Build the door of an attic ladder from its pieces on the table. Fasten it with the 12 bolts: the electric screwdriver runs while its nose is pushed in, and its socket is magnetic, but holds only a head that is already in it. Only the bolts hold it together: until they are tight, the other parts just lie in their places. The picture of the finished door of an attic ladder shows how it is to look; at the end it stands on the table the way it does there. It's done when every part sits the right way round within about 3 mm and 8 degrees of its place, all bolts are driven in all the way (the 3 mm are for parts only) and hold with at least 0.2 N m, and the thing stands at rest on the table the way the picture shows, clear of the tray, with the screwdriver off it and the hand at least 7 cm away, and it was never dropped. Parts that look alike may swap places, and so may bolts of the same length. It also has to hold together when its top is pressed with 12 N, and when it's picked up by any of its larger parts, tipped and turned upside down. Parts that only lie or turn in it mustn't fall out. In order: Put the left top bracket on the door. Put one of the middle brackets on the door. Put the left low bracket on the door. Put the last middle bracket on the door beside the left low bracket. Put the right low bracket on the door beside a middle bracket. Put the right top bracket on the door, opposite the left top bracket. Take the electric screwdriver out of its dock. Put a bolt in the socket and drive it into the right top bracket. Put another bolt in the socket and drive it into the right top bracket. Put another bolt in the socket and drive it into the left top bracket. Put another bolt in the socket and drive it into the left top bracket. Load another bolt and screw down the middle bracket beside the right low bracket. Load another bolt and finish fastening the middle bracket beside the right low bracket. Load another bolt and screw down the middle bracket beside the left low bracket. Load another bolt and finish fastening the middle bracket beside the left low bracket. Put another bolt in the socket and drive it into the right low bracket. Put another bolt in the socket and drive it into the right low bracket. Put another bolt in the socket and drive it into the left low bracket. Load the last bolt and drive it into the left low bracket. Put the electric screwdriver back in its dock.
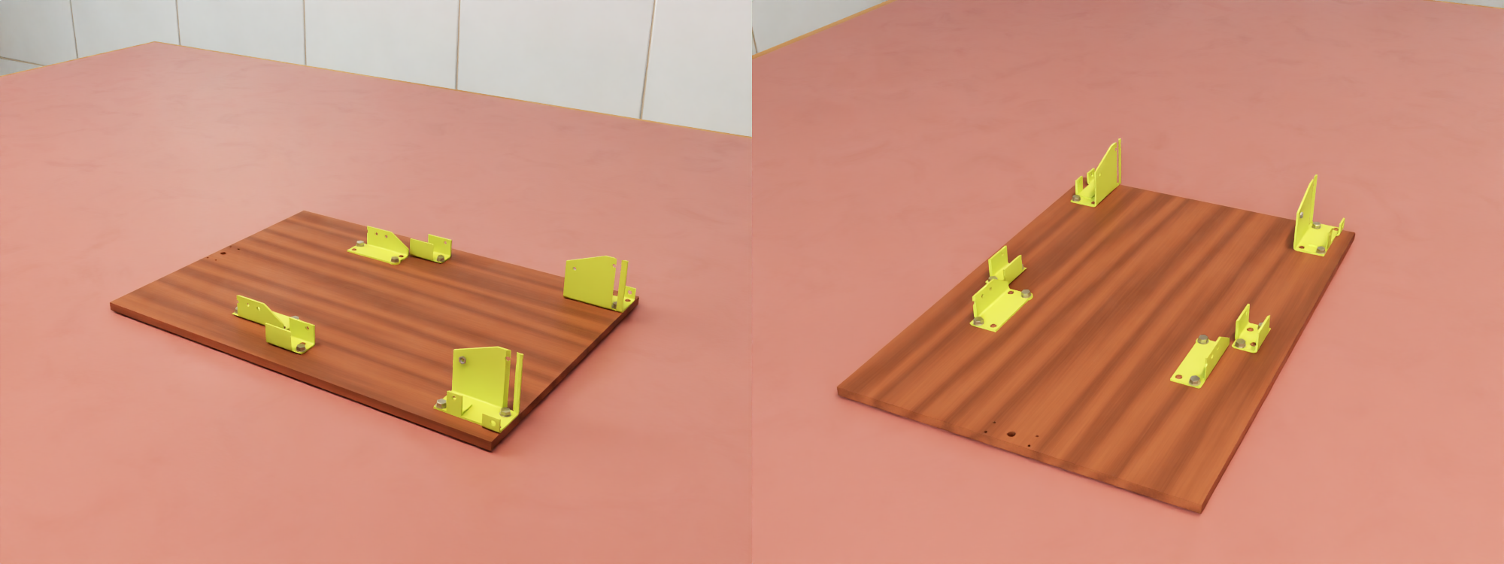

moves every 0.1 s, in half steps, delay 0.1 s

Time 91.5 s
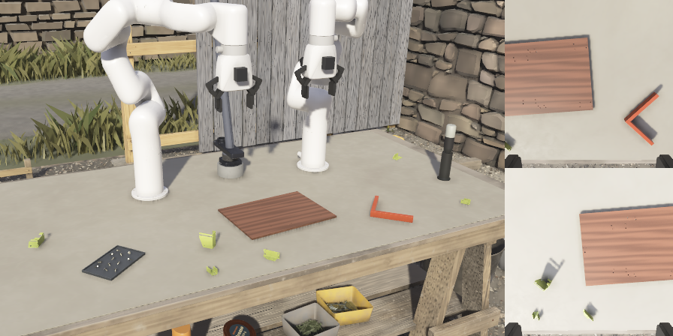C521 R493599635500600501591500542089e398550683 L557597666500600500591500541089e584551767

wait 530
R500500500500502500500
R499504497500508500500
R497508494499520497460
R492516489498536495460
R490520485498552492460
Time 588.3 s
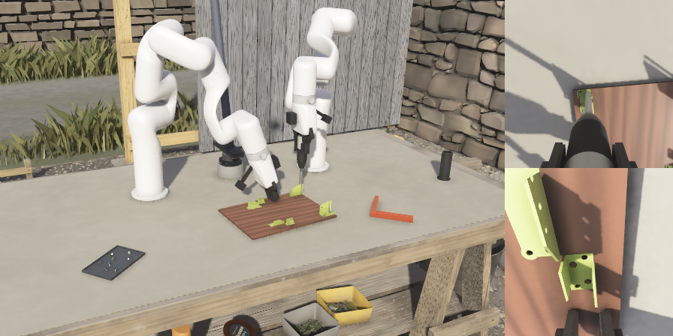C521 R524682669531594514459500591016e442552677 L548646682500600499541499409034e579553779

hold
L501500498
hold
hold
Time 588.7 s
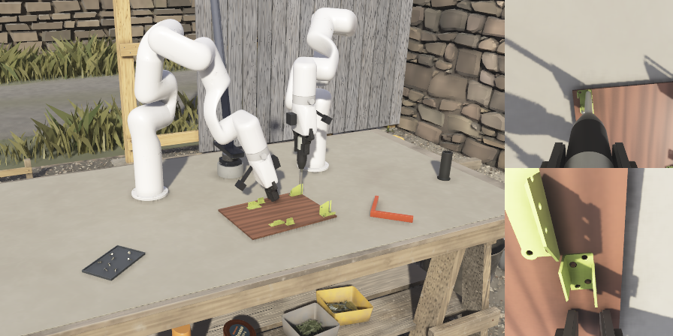C521 R524682669531594514459500591016e442552677 L548646681500600500541500409034e579553779

L500498500
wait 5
R497508501 L500500500
L500504500
L499508502
R497510501 L501510503
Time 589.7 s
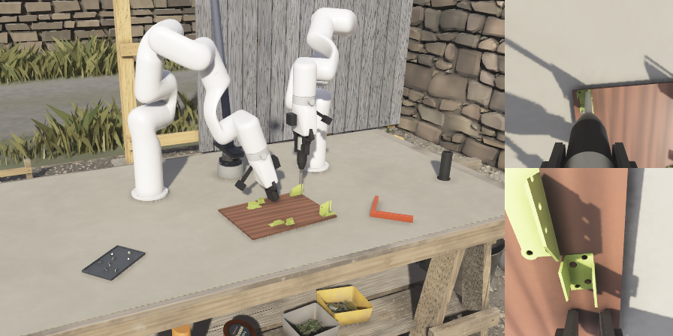C521 R524682669531594514459500591016e442552677 L548646681500600500541500409034e578553778

L501512503
L501512503
L501512503
L500512504
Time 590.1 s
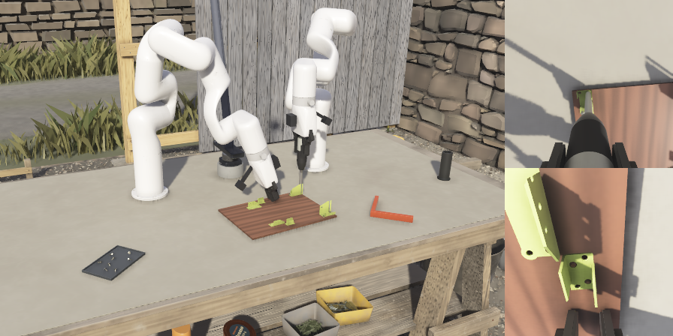C521 R524682669531594514459500591016e442552677 L548647681500600500541500409034e578553778

hold
hold
hold
hold
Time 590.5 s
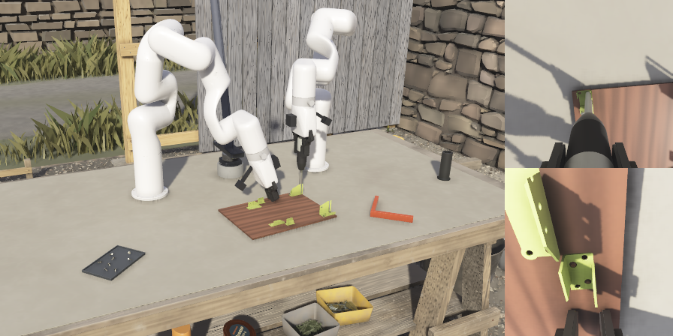C521 R524682669531594514459500591016e442552677 L548647681500600499541499409034e578553778

hold
hold
L503510504
hold
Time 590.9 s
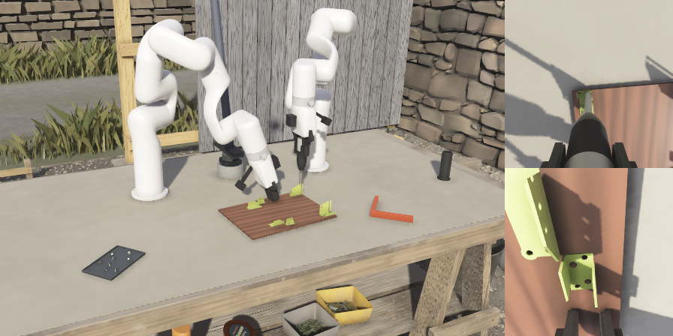C521 R524682669531594514459500591016e442552677 L548647681500600499541499409034e578553778

L502512505
L502512505
hold
hold
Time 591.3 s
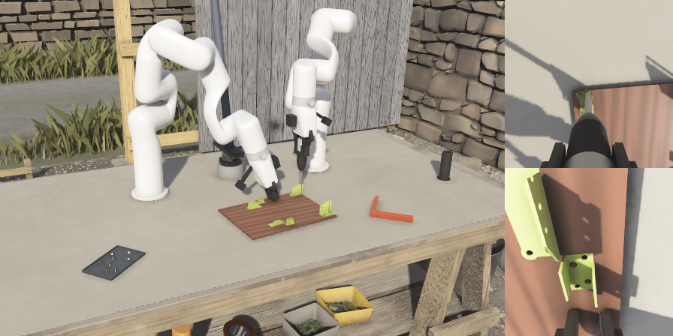C521 R524682669531594514459500591016e442552677 L548648682500600499541499409034e578553779

hold
hold
hold
L503512504
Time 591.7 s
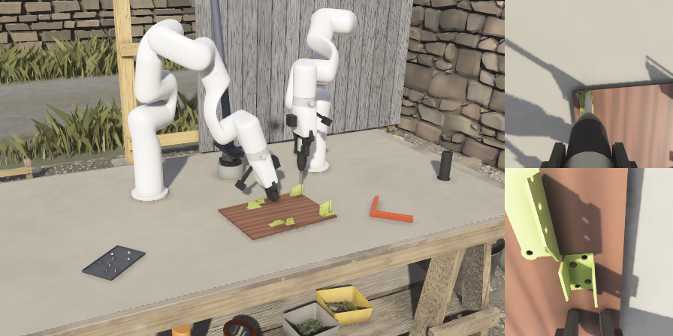C521 R524682669531594514459500591016e442552677 L548648682500600499541499409034e578553779

hold
hold
hold
hold
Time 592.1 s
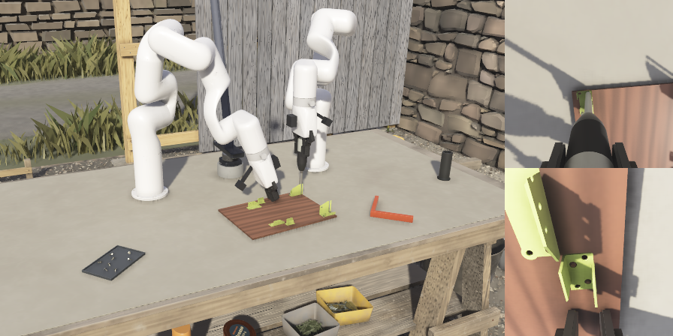C521 R524682669531594514459500591016e442552677 L548648682500600499541499409034e578553779

hold
hold
L502512505
hold
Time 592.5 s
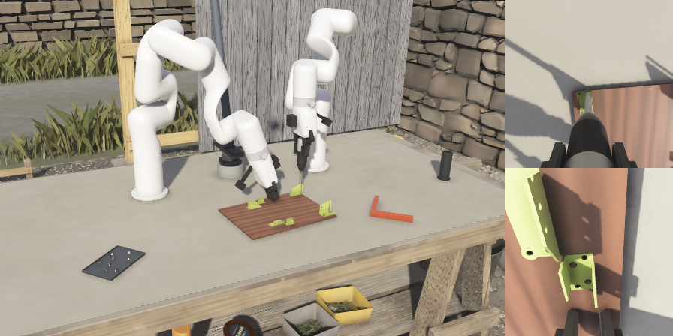C521 R524682669531594514459500591016e442552677 L548648682500600499541499409034e578553779

hold
L503512504
hold
hold
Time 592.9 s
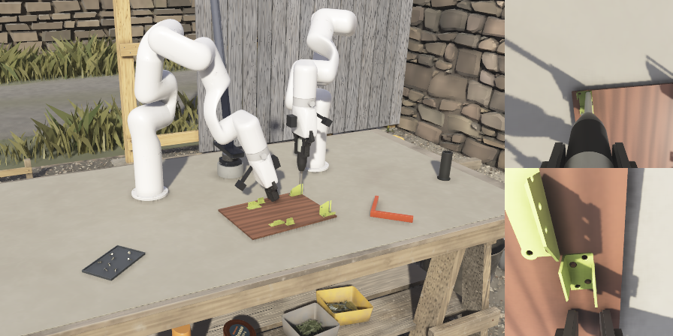C521 R524682669531594514459500591016e442552677 L548648682499600499541499409034e578553779

hold
hold
hold
hold
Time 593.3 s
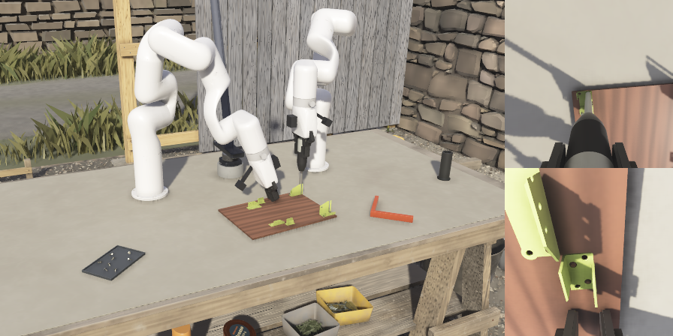C521 R524682669531594514459500591016e442552677 L548648682499600499541499409034e578553779

hold
hold
hold
hold
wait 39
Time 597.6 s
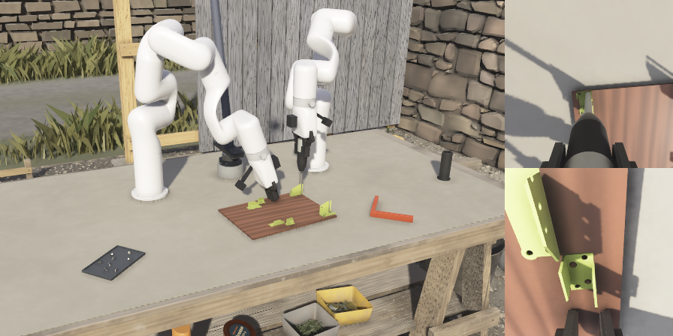C521 R524682669531594514459500591016e442552677 L548648682499600499541499409034e578553779

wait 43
L500510504
L501506503
L501502503
L502496501
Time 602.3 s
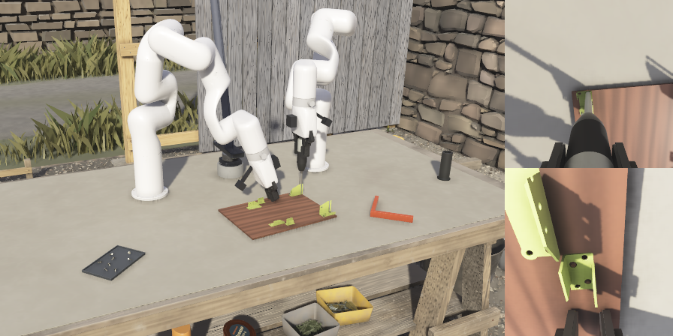C521 R524682669531594514459500591016e442552677 L548648681500600499541499409034e578553779

L502494501
L500492500
L500486500
L500480500
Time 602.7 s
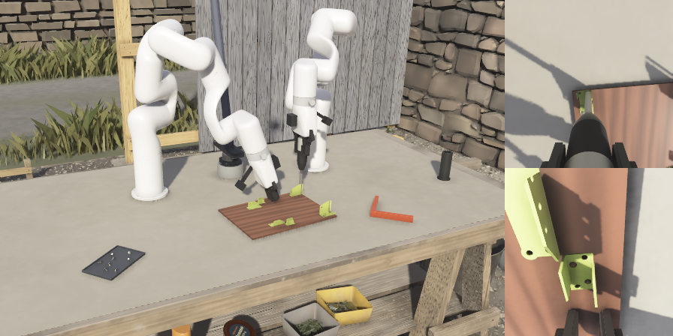C521 R524682669531594514459500591016e442552677 L548647682500600499541499409034e578553779

L500474500
R496508500 L500464500
R496496500 L500452491500504500500
R496478500 L503446481500510500500
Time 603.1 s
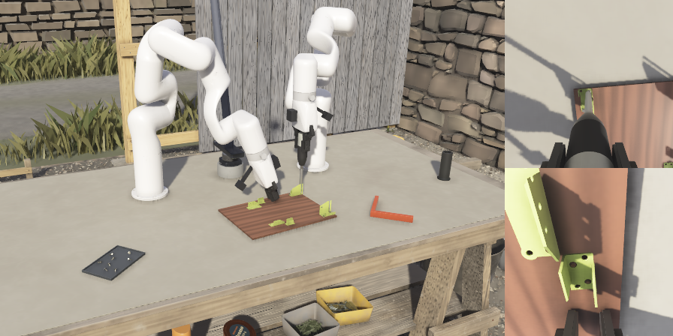C521 R524682669531594514459500591016e441552678 L548640681500600499541499409034e579554781

R494456490498496499500 L509452459501522498500
R489442474494492499500 L512460436498534499500e497482448
R473450449491486500500 L513476423501544498500
R465456431487480499500 L513480411500552500500
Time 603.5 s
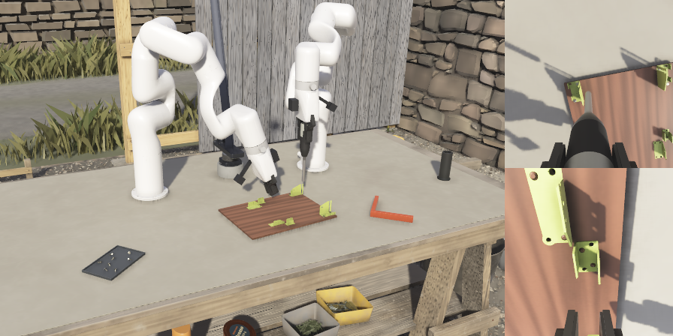C521 R521674666531594513455503589016e431549682 L550632672500600500523500403034e578550771

R456472414486476501500 L503484408500558500500
R452478405484472500500 L493484405499564502500
R447486402484470500500 L475480409499568502500
R445492406481470501500 L461480414498570499500
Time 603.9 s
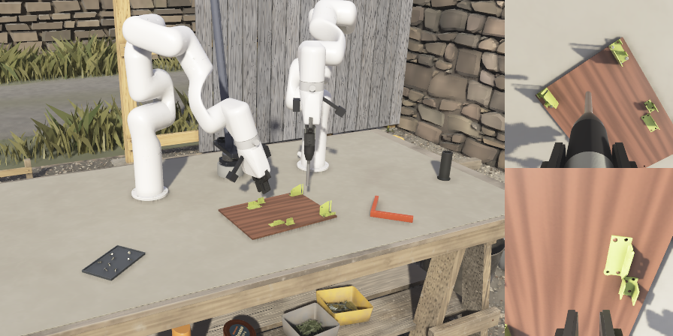C521 R512668648530595508440512579016e424548684 L550629653500600500481500402034e571548753

R442498402481470501500 L441482421498572499500
R440500405482468504500 L428482433498568499500
R438502409482470504500 L420482447499564502500
R436502412480470503500 L415482455499560502500
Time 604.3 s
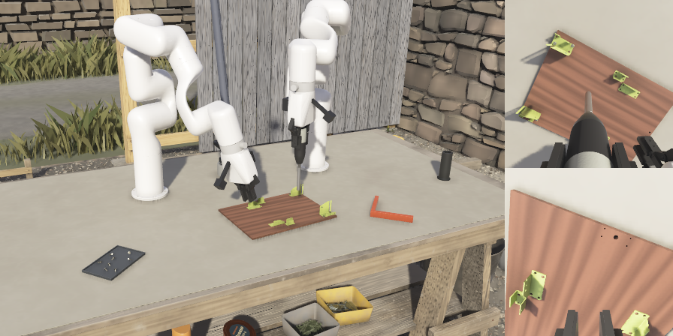C521 R500667628527596502424521561016e422548682 L537625638500600500436500423034e563549739

R434504418482470504500 L418484466500554500500
R434502420482470504500 L423488474498546499500
R433500422484472505500 L443490480497534501500
R426502423484472505500 L459492484499524502500
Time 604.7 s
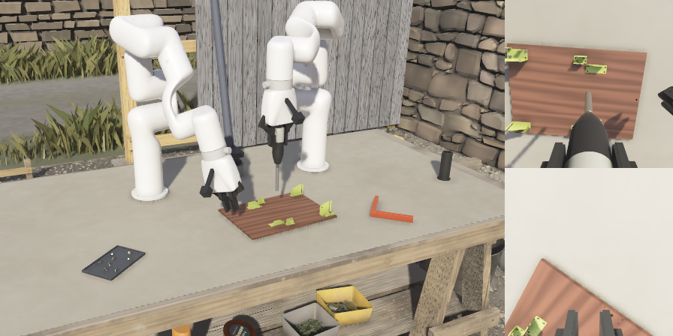C521 R487668611526596495412526540016e422548680 L521623631500600500413500452034e557552731

R424498426483470506500 L480494491500512500500
R421498431483470506500
R420496433483470506500 L500498500
R414500437484470507500 L500498500
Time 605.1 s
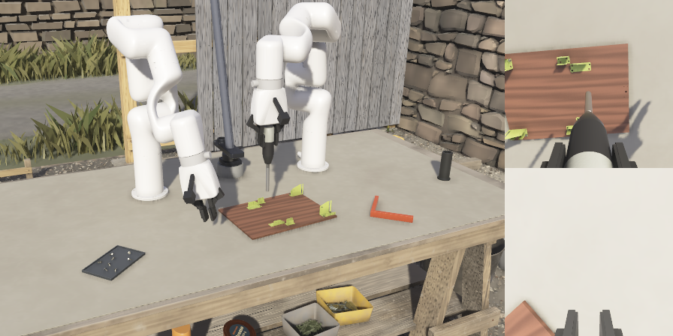C521 R471667596524596489405525518016e421548677 L517622629500600500409500459034e556553729

R411500437483470506500
R412500440483470506500
R409502445484470509500
R405500445483470511500
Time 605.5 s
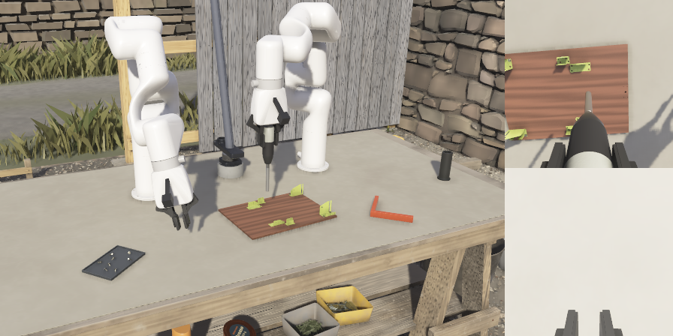C521 R452668584522596482403521493016e420549674 L517622629500600500409500459034e556553729

R406502451485470510500
R404506451485470510500
R406514455485472510500
R405520457485474510500
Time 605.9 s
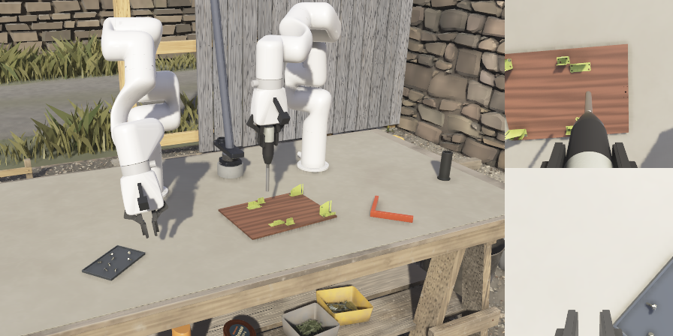C521 R433668573520595477405512470016e421550668 L517622629500600500409500459034e556553729

R412528461487474511500
R424532467488478509500e513518448
R438538475491482509500
R459534480493488505500
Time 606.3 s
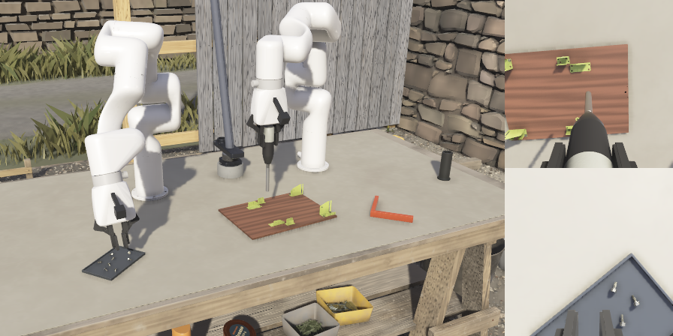C521 R415675566518594471411503454016e423553657 L517622629500600500409500459034e556553729

R483528489
R493522496499498502500
R501512498
hold
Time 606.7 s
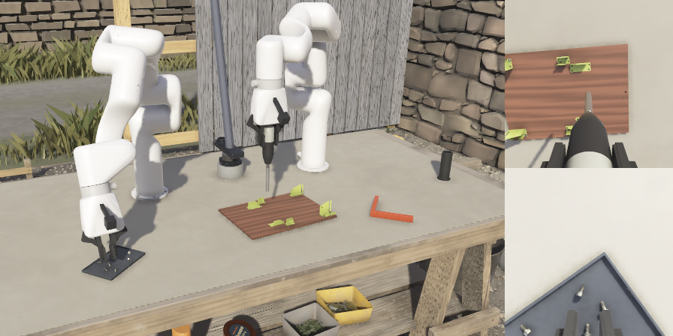C521 R411680563518594470413500450016e423556652 L517622629500600500409500459034e556553729

hold
hold
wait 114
R500502500500500500493
R500508500500502500500
